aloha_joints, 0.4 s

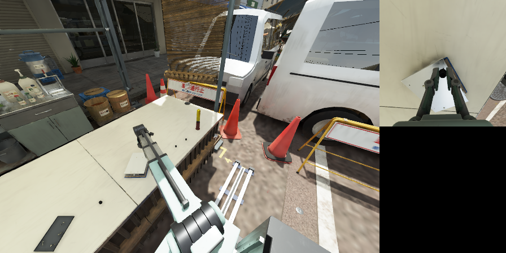R joints 20 85 101 105 0 -86 60, 671 -232 79, -1 0 -100, -99 -17 1, 16. Torso joints 630. Base. Head -54 39. Camera 5 101 871, 46 -63 -63, -81 -59 0
[0.357, 1.490, 0.101, 0.105, -0.003, -1.493, 1.046, 0.17, 0.630, 0.000, 0.000, 0.000, -0.942, 0.679]

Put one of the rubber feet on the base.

[0.358, 1.479, 0.100, 0.105, 0.005, -1.478, 1.052, 0.13, 0.630, 0.000, 0.000, 0.000, -0.942, 0.679]
